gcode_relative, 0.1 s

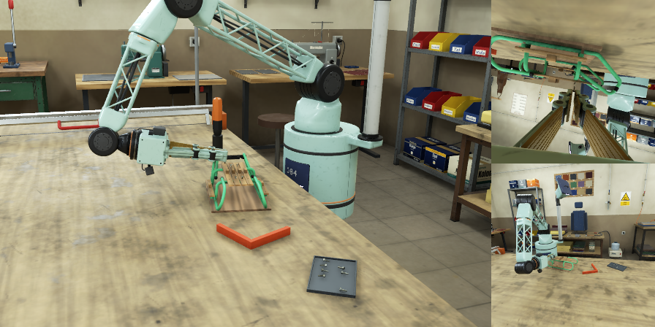R 579 88 115, -83 54 -15, -55 -84 -3, 6. Base. Camera 1497 1235 547, -64 -71 -30, -75 66 1

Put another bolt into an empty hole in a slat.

G91 G1 X0.1 Y-1.0 Z-1.9 A0.0 B0.0 C0.0 S0.0
